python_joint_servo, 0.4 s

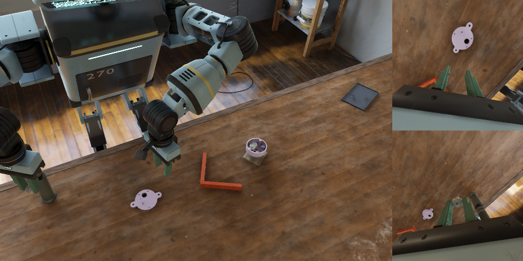R joints 114 60 -68 106 93 -108 -95, 482 -336 981, -1 1 -100, -62 -78 0, 24. L joints 136 12 -114 95 -74 68 1, 486 14 871, -1 -3 -100, -97 -26 1, 36. Torso joints 371. Base. Camera 1136 -201 1727, -62 31 -72, 44 90 1
right.servo_j([1.995, 1.051, -1.183, 1.857, 1.628, -1.880, -1.664])
right.gripper.move(0.024)
left.servo_j([2.370, 0.210, -1.989, 1.653, -1.292, 1.181, 0.019])
left.gripper.move(0.036)
torso.move(0.371)
base.move(0.000, 0.000, 0.000)

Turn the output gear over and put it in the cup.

right.servo_j([1.996, 1.050, -1.183, 1.857, 1.628, -1.880, -1.662])
right.gripper.move(0.000)
left.servo_j([2.370, 0.211, -1.989, 1.654, -1.292, 1.181, 0.018])
base.move(-0.001, 0.044, 0.000)
